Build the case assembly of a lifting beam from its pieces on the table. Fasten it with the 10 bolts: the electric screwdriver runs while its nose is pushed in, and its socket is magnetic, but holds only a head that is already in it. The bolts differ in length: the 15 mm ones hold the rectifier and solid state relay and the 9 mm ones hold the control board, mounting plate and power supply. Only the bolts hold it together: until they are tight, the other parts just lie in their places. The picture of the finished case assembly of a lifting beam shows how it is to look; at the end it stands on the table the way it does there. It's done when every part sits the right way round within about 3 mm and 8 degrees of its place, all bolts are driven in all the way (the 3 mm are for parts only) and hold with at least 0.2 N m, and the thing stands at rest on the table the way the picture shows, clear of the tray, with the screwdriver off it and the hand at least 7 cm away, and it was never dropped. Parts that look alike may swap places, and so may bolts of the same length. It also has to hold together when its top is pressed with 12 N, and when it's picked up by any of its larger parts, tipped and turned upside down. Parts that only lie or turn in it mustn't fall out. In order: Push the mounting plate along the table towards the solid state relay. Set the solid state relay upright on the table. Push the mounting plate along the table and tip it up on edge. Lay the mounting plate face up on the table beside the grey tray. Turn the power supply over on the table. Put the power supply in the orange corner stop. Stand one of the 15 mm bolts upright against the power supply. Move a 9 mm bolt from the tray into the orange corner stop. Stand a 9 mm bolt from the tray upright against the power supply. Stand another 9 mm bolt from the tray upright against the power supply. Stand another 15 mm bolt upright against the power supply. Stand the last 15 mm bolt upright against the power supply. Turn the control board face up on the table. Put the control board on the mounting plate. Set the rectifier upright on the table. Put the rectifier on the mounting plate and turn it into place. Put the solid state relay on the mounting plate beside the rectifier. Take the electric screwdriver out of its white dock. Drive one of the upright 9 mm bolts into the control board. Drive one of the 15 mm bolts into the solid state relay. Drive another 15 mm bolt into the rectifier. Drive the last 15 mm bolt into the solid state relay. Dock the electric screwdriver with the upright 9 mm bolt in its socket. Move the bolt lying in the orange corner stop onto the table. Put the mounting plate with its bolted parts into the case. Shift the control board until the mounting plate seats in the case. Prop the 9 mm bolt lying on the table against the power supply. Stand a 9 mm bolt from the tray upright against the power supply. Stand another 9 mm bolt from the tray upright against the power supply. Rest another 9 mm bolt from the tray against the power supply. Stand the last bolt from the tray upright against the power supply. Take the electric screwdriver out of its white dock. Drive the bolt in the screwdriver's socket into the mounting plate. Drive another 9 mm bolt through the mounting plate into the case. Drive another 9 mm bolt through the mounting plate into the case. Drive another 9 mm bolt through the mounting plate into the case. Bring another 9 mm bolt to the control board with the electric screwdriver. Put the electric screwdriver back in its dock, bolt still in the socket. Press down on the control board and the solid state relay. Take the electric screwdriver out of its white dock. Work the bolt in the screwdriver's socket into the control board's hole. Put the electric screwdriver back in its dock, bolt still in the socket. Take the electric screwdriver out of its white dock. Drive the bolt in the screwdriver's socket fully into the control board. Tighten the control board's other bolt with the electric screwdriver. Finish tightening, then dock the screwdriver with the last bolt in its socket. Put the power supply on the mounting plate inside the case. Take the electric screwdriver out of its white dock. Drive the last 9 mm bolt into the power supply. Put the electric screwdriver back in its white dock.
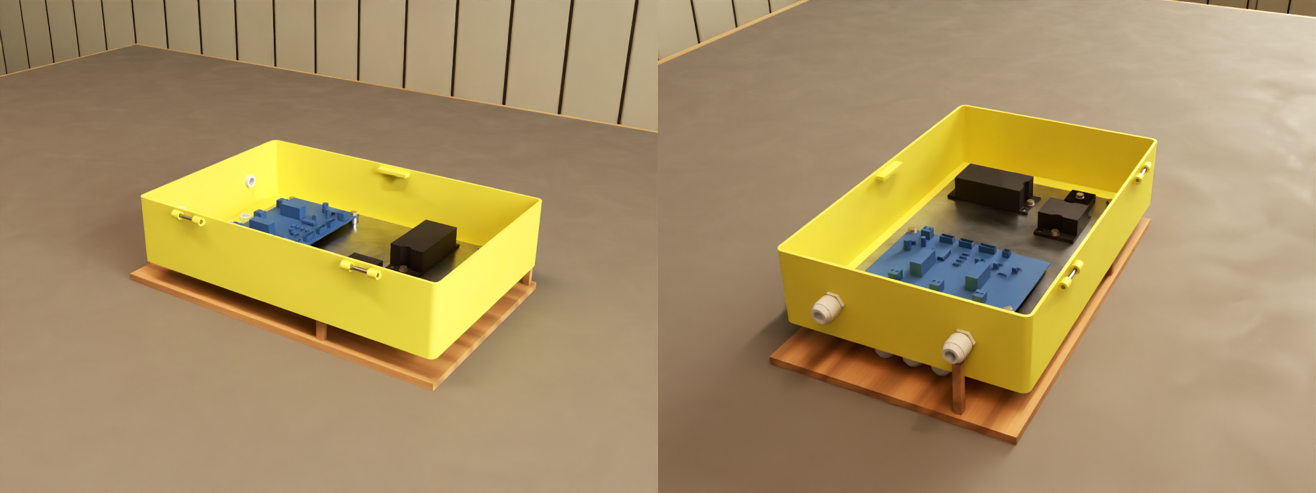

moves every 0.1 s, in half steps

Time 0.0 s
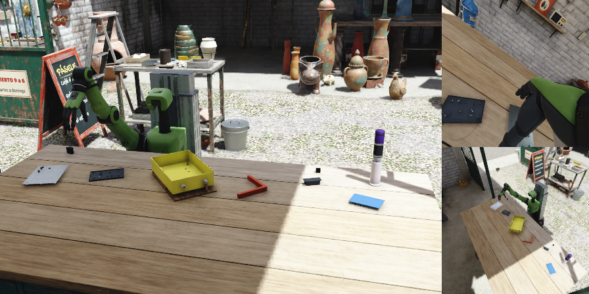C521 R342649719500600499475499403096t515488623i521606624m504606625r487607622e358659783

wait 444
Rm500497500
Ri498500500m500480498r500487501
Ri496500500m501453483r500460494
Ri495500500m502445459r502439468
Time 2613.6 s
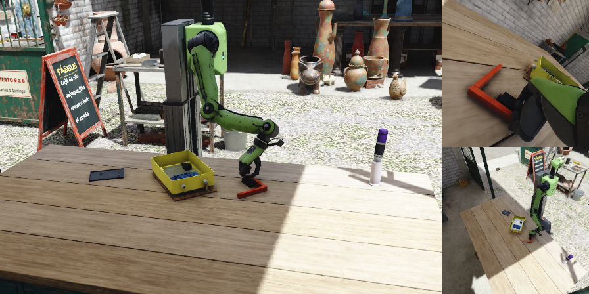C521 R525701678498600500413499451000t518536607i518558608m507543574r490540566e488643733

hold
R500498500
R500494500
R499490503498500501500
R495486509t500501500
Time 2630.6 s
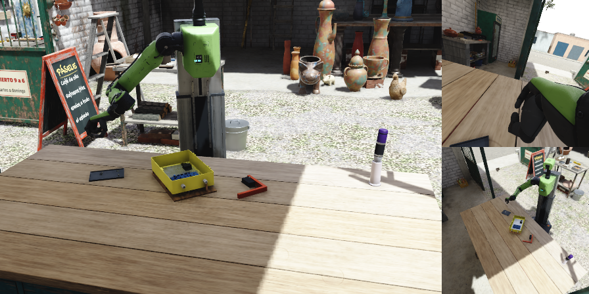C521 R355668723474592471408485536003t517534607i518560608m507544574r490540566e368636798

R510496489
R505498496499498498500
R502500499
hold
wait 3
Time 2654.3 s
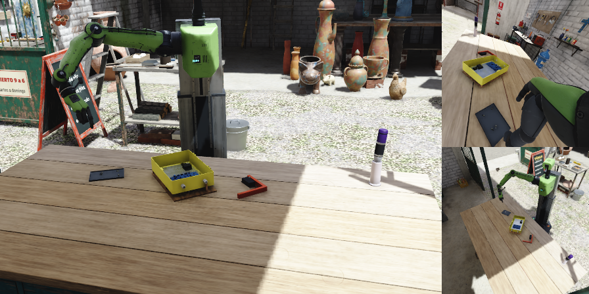C521 R351647712515598508562497422046t513505621i515588622m507544574r490540566e354562780

R521496488501496502500
R553490471501492506500
R549490472
R527494487499496503500
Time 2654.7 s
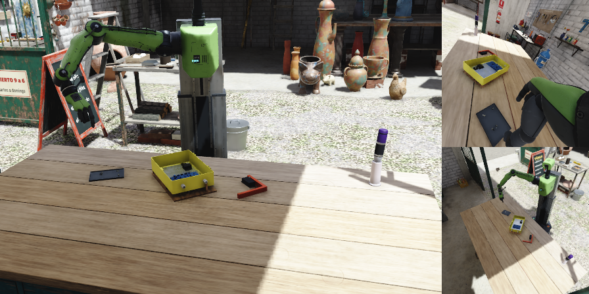C521 R356645710513599509564499423046t513505621i515588622m507544574r490540566e355559778

hold
hold
hold
hold
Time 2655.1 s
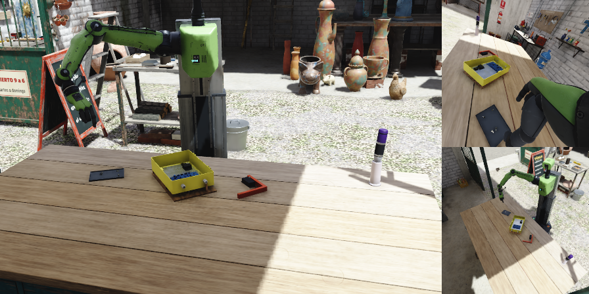C521 R357645710512599509564499424046t513505621i515588622m507544574r490540566e355559778

hold
hold
hold
R500504500
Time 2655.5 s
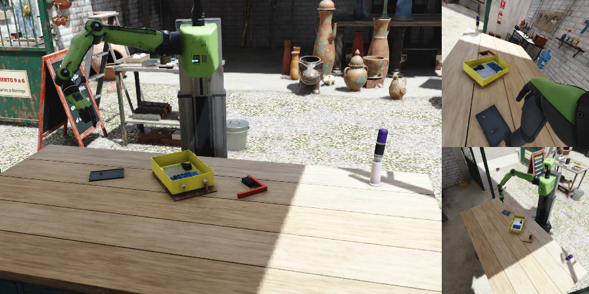C521 R357645710512599509564498424046t513505621i515588622m507544574r490540566e355559778

R502516499e500516500
R502532499e500534500
R500546500e500548500
R499554498e500556500
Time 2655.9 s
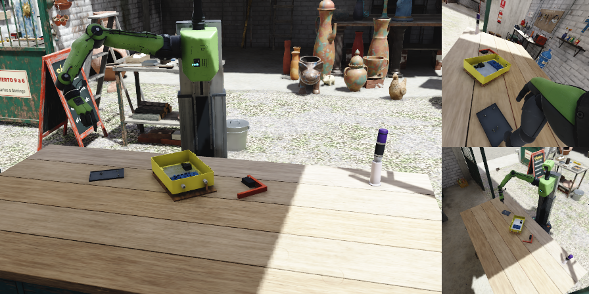C521 R357651710512599509564499424046t513505621i515588622m507544574r490540566e355565778

R499562498e500564500
R502566499e500570500
R501564497e502572499
R498558496e502572499
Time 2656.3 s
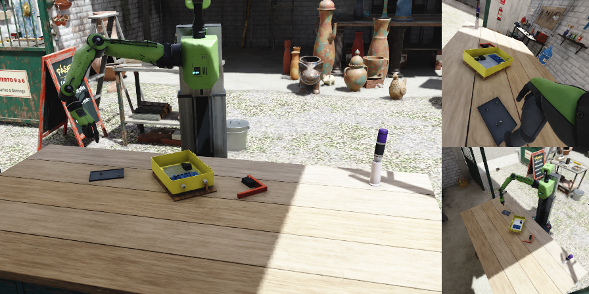C521 R358664710511599508564499423046t513505621i515588622m507544574r490540566e355576778

R497546495e502566499
R499532494e502554499
R500516496e504536498
hold
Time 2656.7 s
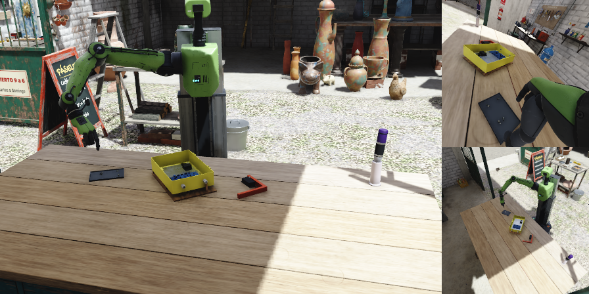C521 R357672710512599508564499423046t513505621i515588622m507544574r490540566e355585778

hold
hold
hold
hold
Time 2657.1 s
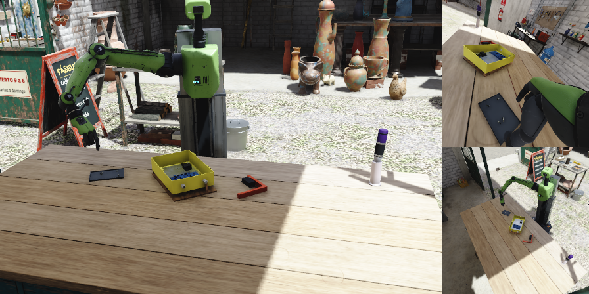C521 R357671710512599509564499424046t513505621i515588622m507544574r490540566e355585778

hold
R502508499
R502520499e500522500
R500536500e500536500
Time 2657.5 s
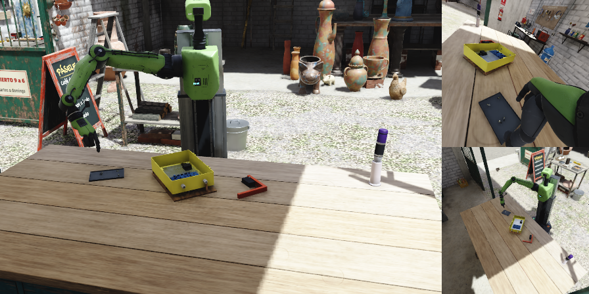C521 R357674710512599509564499424046t513505621i515588622m507544574r490540566e355587778

R500550500e500550500
R500560500e500560500
R500564500e500566500
R499564498e502572499
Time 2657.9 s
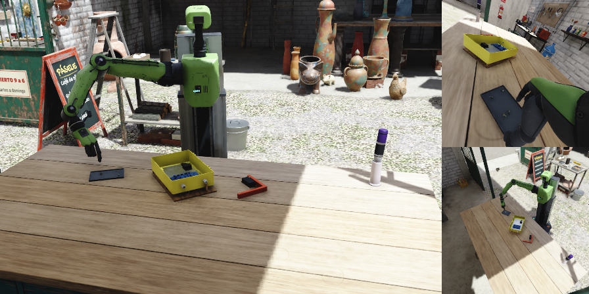C521 R357687710511599508564499423046t513505621i515588622m507544574r490540566e355597778

R500562496e502574499
R500554496e502572499
R500544496e504564498
R499528494e504550498
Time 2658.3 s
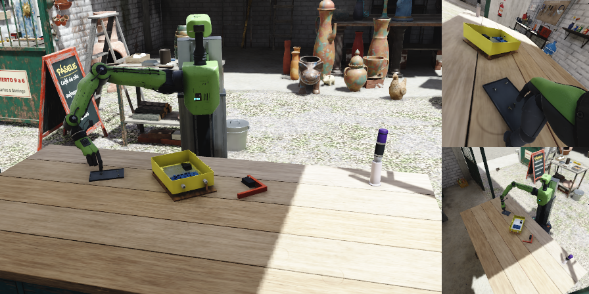C521 R357697710511599508564499423046t513505621i515588622m507544574r490540566e355607778

R499512494e504532498
hold
hold
hold
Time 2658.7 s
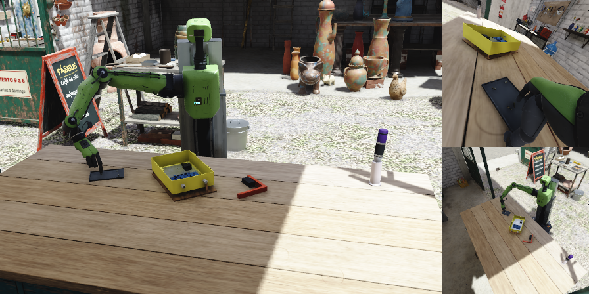C521 R357697710512599509564499424046t513505621i515588622m507544574r490540566e355611778

hold
hold
hold
hold
R501500502
hold
hold
hold
R500500500
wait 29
R501500502499494503500
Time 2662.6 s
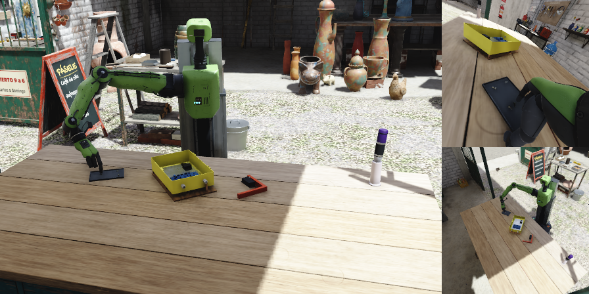C521 R357698710512599509564499424046t513505621i515588622m507544574r490540566e355611778

R499498503498486505500
R498498501500480509500
R497496499500478509500
R497498499500478509500
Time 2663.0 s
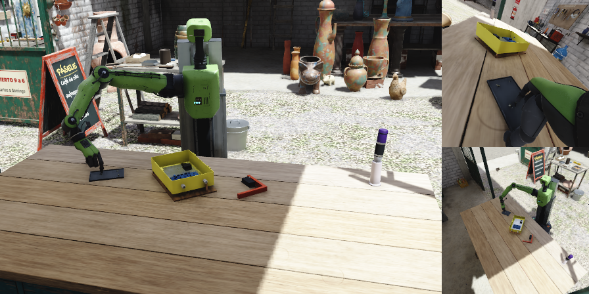C521 R356697710506599509575502434046t513505621i515588622m507544574r490540566e357610775

R498500501500478509500
R498500501498476510500
R498500501497476508500
R499500498500476509500
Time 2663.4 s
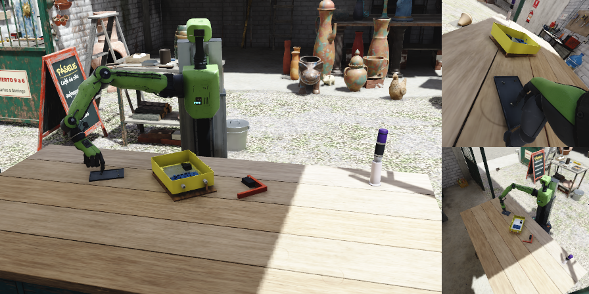C521 R355698710498600508585506447046t513505621i515588622m507544574r490540566e359610772

R499500498500474509500
R499502498500472509500
R499502498497472508500
R499504498498480505500
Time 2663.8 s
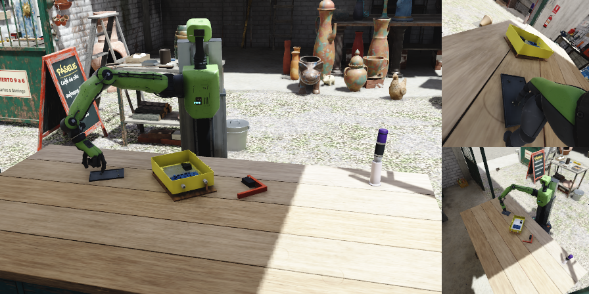C521 R355698710491599506593511464046t513505621i515588622m507544574r490540566e362610767

R500506500499492503500
R500506500501502502500
R501508502
R503506501500504500500
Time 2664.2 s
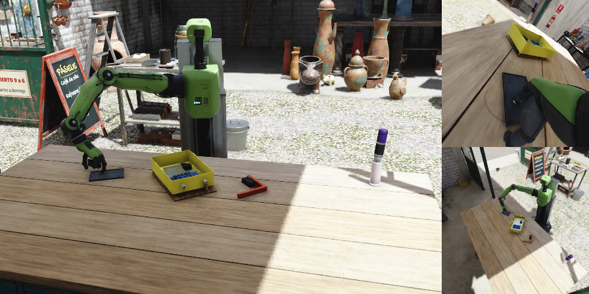C521 R355699710490599506593512464046t513505621i515588622m507544574r490540566e363610766

hold
hold
hold
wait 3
R501500497500504500500
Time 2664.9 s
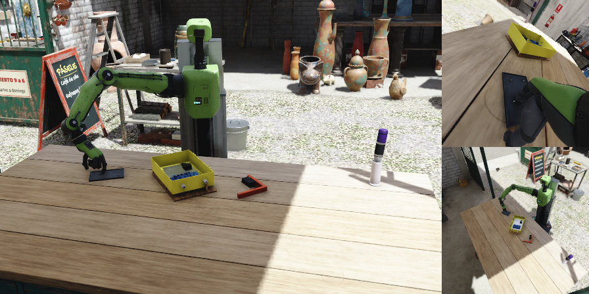C521 R355700710490599506592512463046t513505621i515588622m507544574r490540566e363610766

R501500493500510500500
R503498492500514500500
R503498492500512500500
R500500491499512503500
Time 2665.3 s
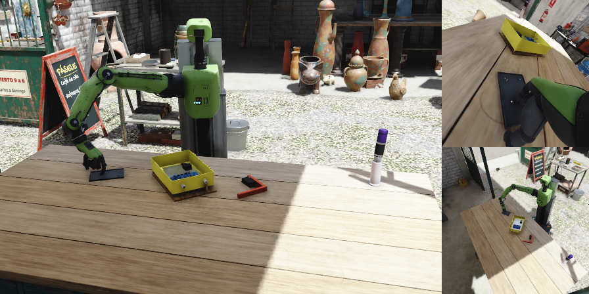C521 R356699708490599507589512455046t513505621i515588622m507544574r490540566e362610767

R498500492499512503500
R497500493500512500500
R496500495500512500500
R494500496500510500500
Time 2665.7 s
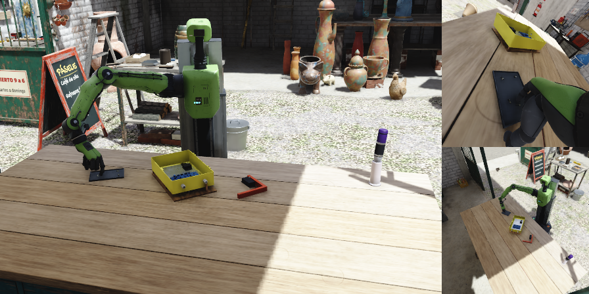C521 R355700707490599508584512448046t513505621i515588622m507544574r490540566e362609767

R494498496500508500500
R492498497500508500500
R492500497498508501500
R490500498498506501500
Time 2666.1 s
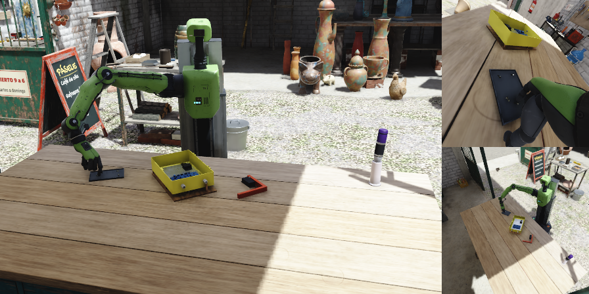C521 R353699706490599508582512444046t513505621i515588622m507544574r490540566e362610768

R490500498501506502500
R491500500
R492500502500502500500
R492496502
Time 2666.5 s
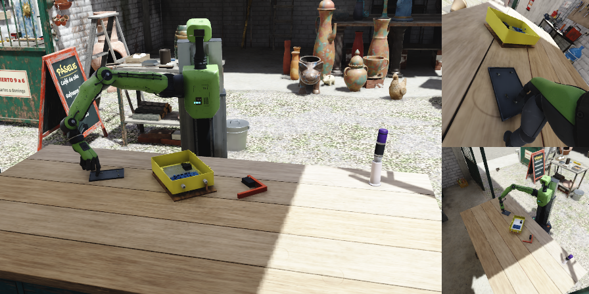C521 R351699706490599508580513441046t513505621i515588622m507544574r490540566e361610768

R496492500500496500500
R499484498500492500500
R501480497500490500500
R499484498
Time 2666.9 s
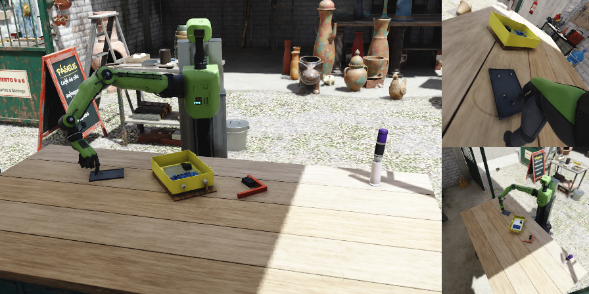C521 R351696706490599508583512445046t513505621i515588622m507544574r490540566e362610768

hold
hold
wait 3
R502500499499506498500
R503502496498518496500t501500500i500500499
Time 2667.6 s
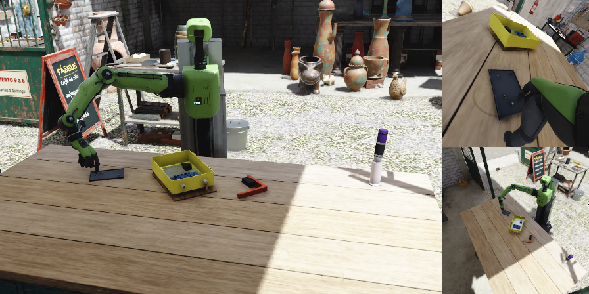C521 R351696706491599508582512444046t513505621i515588622m507544574r490540566e362609768

R502504495500526496500t502505494i501491486
R505506496499530494500t503513485i502488485
R504506494498530492500i502490488
R505504496498530492500t501510491i501490497
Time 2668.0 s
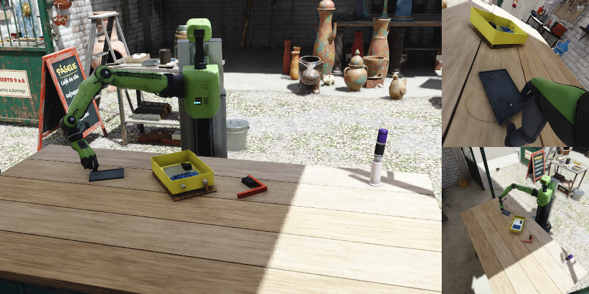C521 R351697705496600508572509431030t516515612i516577609m507544574r490540566e360609771

R502504495498530492500t501508497i501488500
R502506495496530491500t501511499i501488500
R503504496497522493500i501495500
Ri501495500
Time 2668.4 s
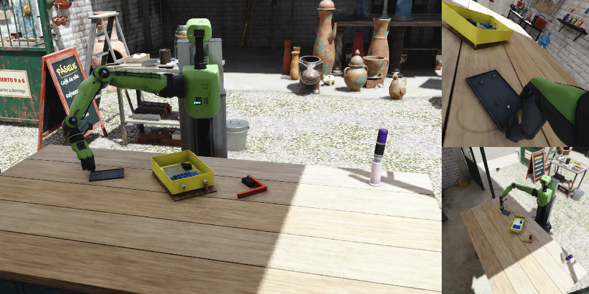C521 R352698704504600507555503417011t517528606i518563608m507544574r490540566e357610775

Rt500505500i500497500
Rt500499500i500497499
R500500500t501505497i502490495m500500498r500500498
Rt502514493i504483491m500500497r500500497
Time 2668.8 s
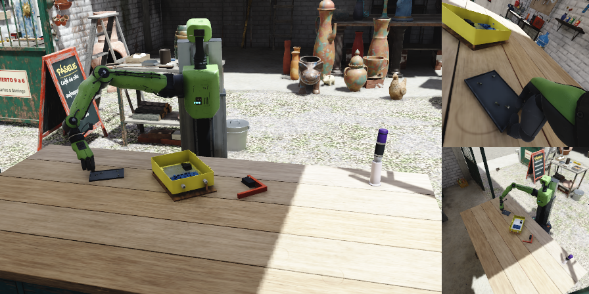C521 R352698703504600507554503416005t518531606i519558606m507543573r490540565e357610775

Rt502518491i503483490m500500497r500500497
Rt499495503i498509505m499500500r500500499
Rt499495503i498510505m500500502r500500503
Rm500500502
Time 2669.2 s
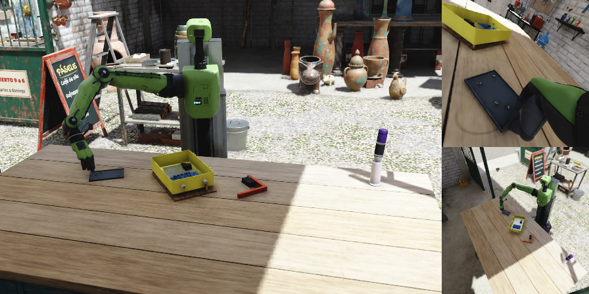C521 R352698703504600507554503416000t518535605i519557607m506543572r490540564e357610775

Rt499499501m500500502
Rt500500501m500500502
hold
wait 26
R500492500499500498500
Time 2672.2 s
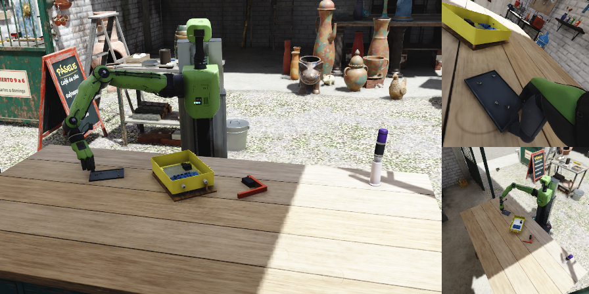C521 R352698703504600507554503416003t517534606i518560608m506543574r490540566e357610775

R498486501500500496500
R490482507502498495500
R481482516501496493500
R470488525500496491500
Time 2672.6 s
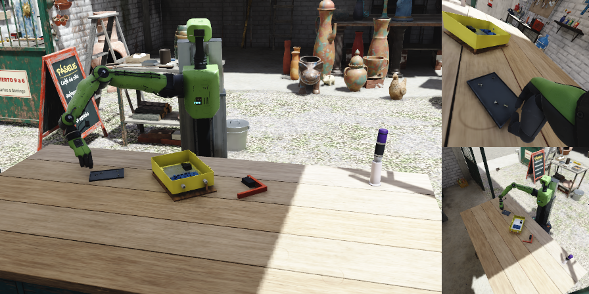C521 R350695705509599507556501417003t517534606i518560608m506543574r490540566e356610776

R463496533500498491500
R463504535501498493500
R470508530
R484506518501498497500
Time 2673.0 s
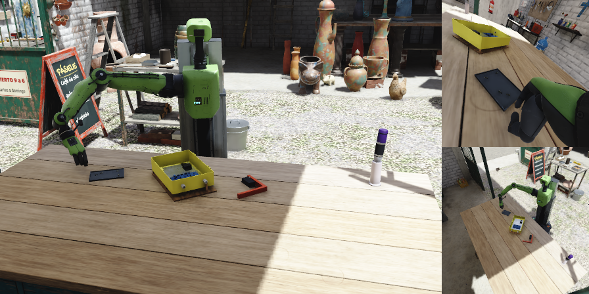C521 R343695712513599507557499418003t517534606i518560608m506543574r490540566e353614780

R494502507
R501498502500500500500
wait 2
R500500500 B500500501
R508500494 B500500510
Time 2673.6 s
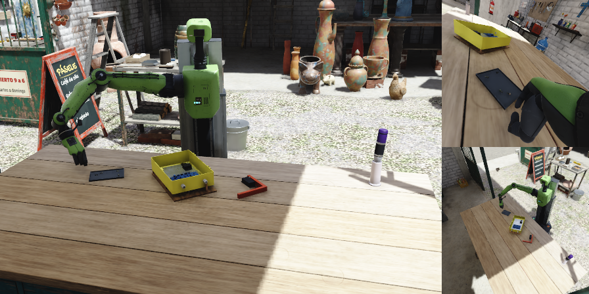C521 R343695712514599507557498418003t517534606i518560608m506543574r490540566e353615781

R526496485499496503500 B500500525
R547492473500492504500 B500500536
R545492474500492504500 B500500532
R516496492501498502500 B500500517
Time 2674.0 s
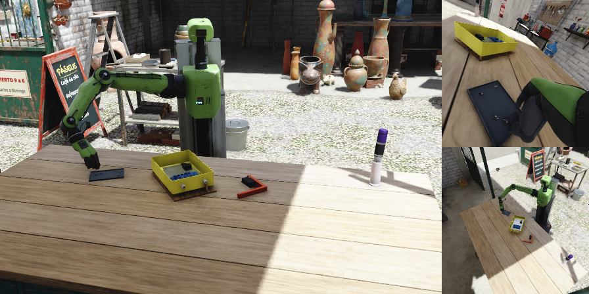C521 R361694699510599509567500425003t517534606i518560608m506543574r490540566e360612769

R473502513499504498500
R451508523500508496500
R459508521500506496500
R479502512501504497500
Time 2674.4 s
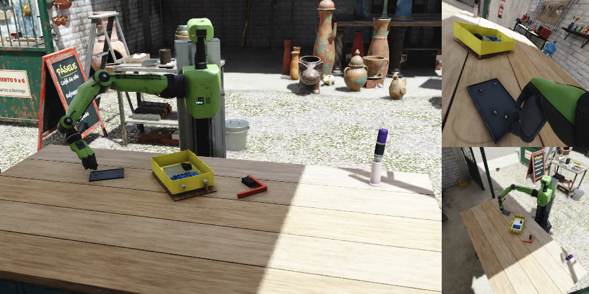C521 R355696701512599509564499424003t518534606i518560608m506543574r490540566e359615770

hold
hold
hold
hold
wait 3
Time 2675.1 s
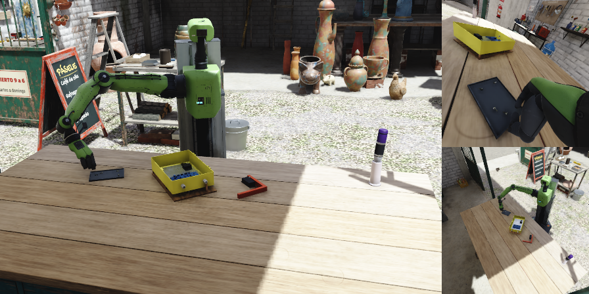C521 R354695702513599509564499423003t518534606i518560608m506543574r490540566e358615770

R500508500
R500522500e500522500
R500534500e500534500
R500534500e500534500
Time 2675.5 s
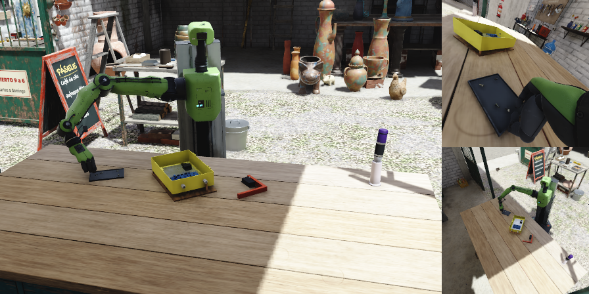C521 R354701702513599509564499423003t518534606i518560608m506543574r490540566e358619771

R500522500
hold
hold
hold
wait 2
